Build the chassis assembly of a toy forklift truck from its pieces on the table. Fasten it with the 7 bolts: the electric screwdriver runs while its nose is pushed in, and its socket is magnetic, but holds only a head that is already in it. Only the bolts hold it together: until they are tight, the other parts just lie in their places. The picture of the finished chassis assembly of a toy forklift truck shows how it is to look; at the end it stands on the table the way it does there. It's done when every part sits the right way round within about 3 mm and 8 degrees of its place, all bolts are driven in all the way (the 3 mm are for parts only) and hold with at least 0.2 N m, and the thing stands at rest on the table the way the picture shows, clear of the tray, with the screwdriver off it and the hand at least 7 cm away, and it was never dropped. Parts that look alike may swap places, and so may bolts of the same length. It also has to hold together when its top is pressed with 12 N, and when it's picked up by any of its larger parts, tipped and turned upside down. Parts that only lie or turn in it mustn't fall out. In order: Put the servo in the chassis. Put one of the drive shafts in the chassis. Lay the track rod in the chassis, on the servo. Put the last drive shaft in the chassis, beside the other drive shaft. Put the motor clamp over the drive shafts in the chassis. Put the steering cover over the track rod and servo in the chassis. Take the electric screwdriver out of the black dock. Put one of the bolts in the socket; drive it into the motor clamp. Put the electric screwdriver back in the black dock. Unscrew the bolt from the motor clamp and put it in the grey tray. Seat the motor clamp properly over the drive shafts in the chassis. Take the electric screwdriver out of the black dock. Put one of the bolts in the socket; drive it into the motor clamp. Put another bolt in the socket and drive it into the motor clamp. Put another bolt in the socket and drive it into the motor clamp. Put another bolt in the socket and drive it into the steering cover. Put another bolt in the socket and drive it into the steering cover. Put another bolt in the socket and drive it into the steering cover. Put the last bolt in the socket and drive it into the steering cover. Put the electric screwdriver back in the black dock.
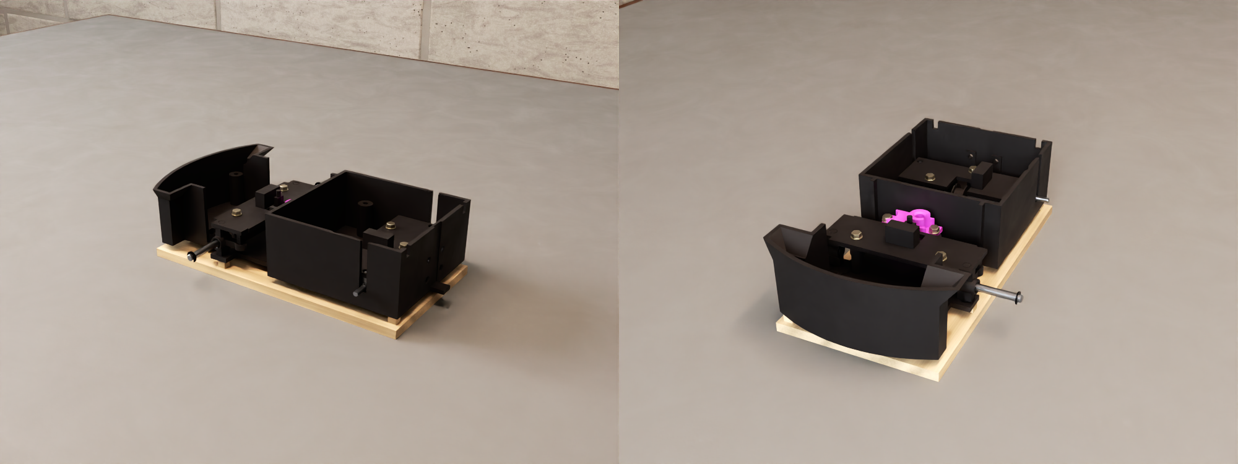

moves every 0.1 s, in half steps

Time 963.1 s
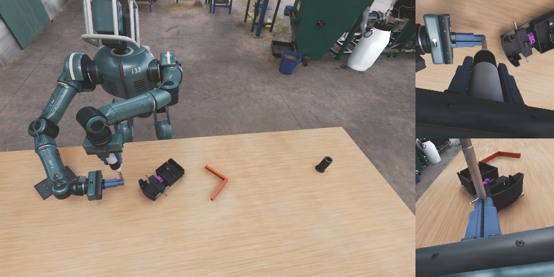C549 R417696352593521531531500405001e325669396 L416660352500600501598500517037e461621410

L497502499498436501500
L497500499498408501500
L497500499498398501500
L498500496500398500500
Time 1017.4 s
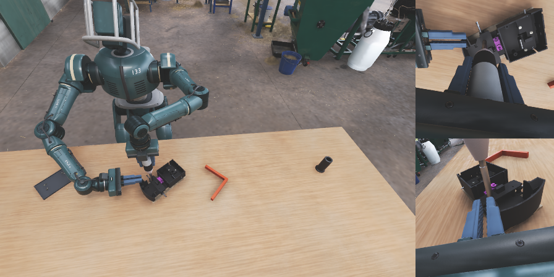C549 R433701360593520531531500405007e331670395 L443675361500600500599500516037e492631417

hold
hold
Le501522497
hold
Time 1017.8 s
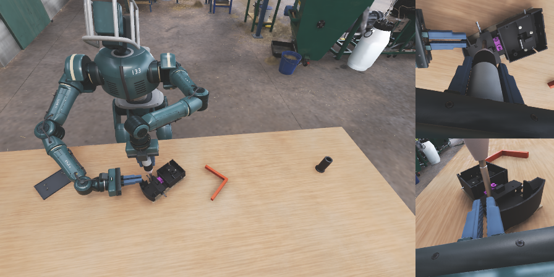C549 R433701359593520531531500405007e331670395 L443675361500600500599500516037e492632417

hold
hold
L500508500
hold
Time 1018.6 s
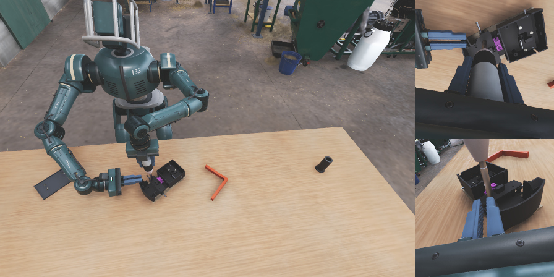C549 R433701360593520531531500405007e331670395 L443675361500600500599500516037e492633417

hold
L500508500
hold
hold
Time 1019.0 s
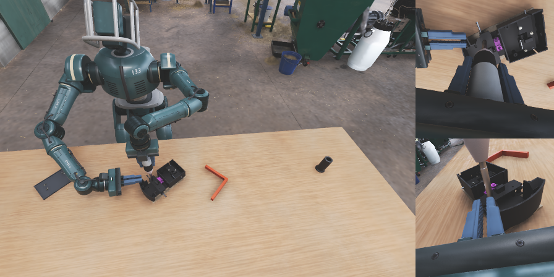C549 R433701360593520531531500405007e331670395 L443675361500600500599500517037e492633417

L500508500
hold
L502508499500502500500
hold
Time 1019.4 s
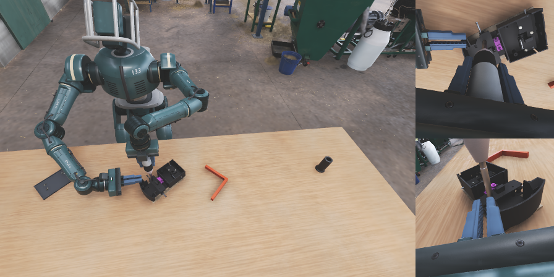C549 R433701360593520531531500405007e331670395 L443675361500600500599500515037e492633417

hold
hold
hold
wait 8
L499504498
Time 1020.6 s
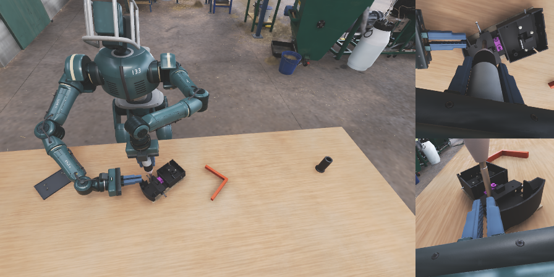C549 R433701360593520531531500405007e331670395 L443675361500600500599500515037e492633417

L499500498
L499496498
L500494500
L500492500
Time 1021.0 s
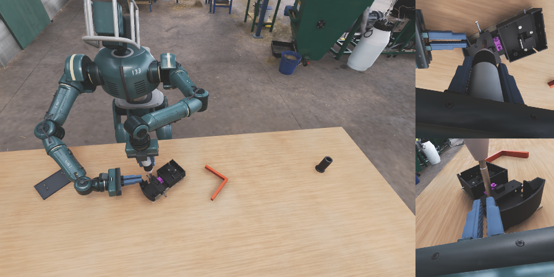C549 R433701359593520531531500405007e331670395 L443675361500600500599500515037e491633417

L500488500
hold
hold
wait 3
L499496498
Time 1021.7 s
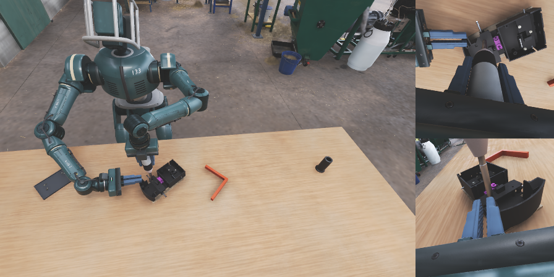C549 R433701359593520531531500405007e331670395 L443674361500600500599500515037e491632417

L501492497
L502486499
L501484502
L499486503
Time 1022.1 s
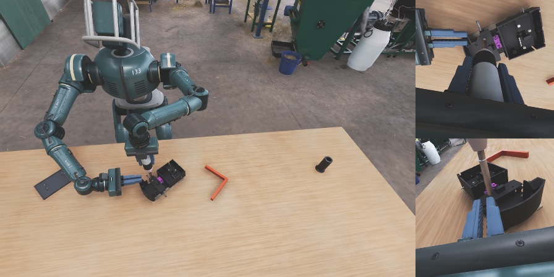C549 R433701359593520531531500405007e331670395 L443672361500600500599500515037e491631417

hold
L500496500
hold
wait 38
R492498497 L500488500
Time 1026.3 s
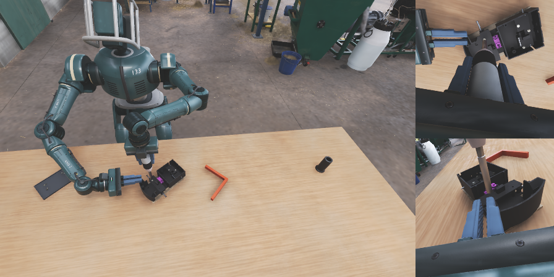C549 R433701360593520531531500405007e331670395 L443671361500600500599500515037e491631417

R480488492 L499472498
R458482488501500506500 L496450497
R438480489500500513500 L495434498e485454501
R425490494501502524500 L472444490
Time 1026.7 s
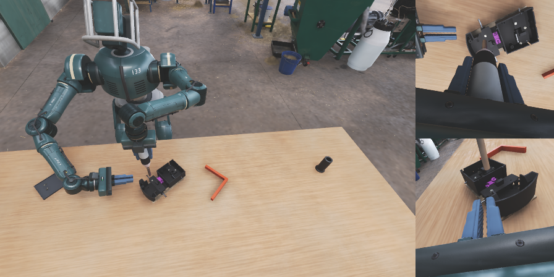C549 R424698358592525531531502405007e325666395 L443662360500600500599500515037e489625417

R418502498502504530500 L436470477
R416512498502506535500 L415490470
R416510498502506535500 L410494470
R419508499500506536500 L426496480
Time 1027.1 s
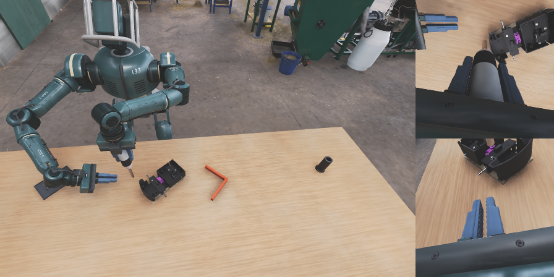C549 R406699357585546528526511404007e312656397 L426658355500600501599500515037e472622412

R416512498500506536500e456446511 L448498486
R416512498500508536500 L473498491e470494498
R417512500500510536505 L489498497
R417510500500510534500
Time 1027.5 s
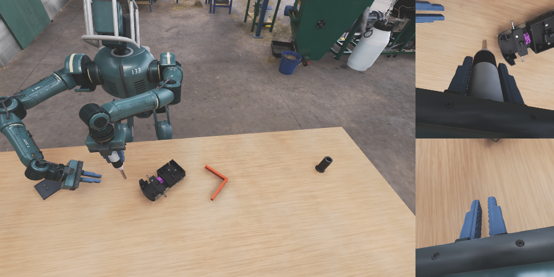C549 R388702357571567523515517403011e303644400 L419657353500600500599500515037e464621411

R417514500500510534500
R417510500500510534497
R415510501498510535500
R414510499498512535500
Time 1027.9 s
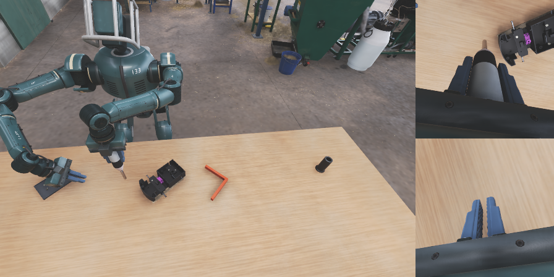C549 R368705357551584516501518402008e296637404 L419658353500600500599500515037e464621411

R413512498498512535500
R413510498495512534500
R413508498494514532500
R413506498494514532500
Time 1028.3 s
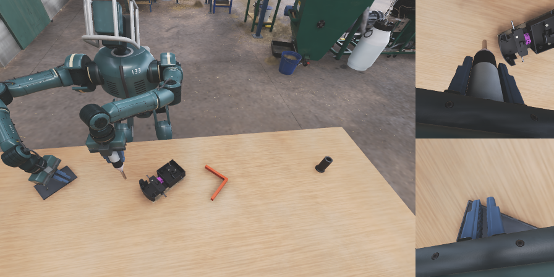C549 R349707357530595509487514402008e291633409 L419658353500600500599500515037e464621411

R411506497494514532500
R413506498492514533500
R416506498491514531500
R430504500493510526500
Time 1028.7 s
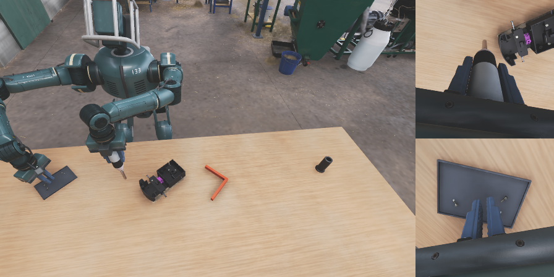C549 R330708356508600502475504403008e286630414 L419658353500600500599500515037e464621411

R449502502496508518500
R470500502497520513500
R489498501498542505500
R498498501501564502500
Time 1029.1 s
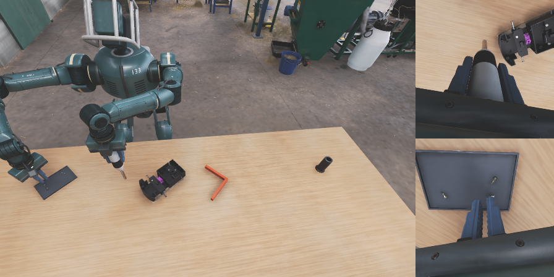C549 R325708357501600500453500412008e284630416 L419658353500600500599500515037e464621411

R500500500500584500500e496516502
R500500500500594500500
R500500500500598500500
R502498499500598500500
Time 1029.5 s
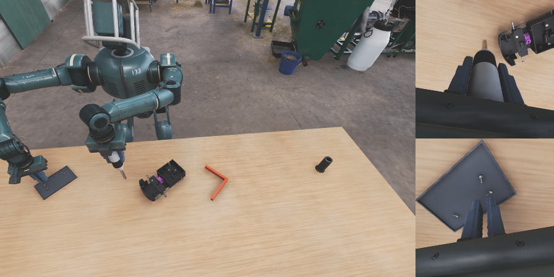C549 R325708357501600500407500462008e284632417 L419658353500600500599500515037e464621411

R500500500500598500500
R498500501500598500500
R501500502500600500500e500492500
R501500502500590500500
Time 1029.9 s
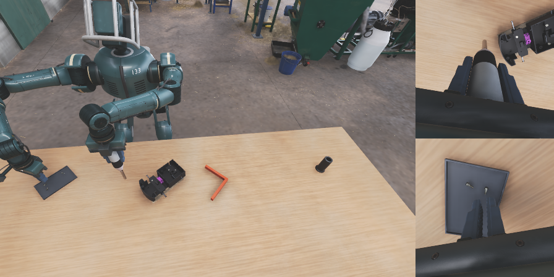C549 R325708357500600500403500526008e284632417 L419658353500600500599500515037e464621411

R501500502500572500500
R498500501500546500500
R500498500500520500500
hold
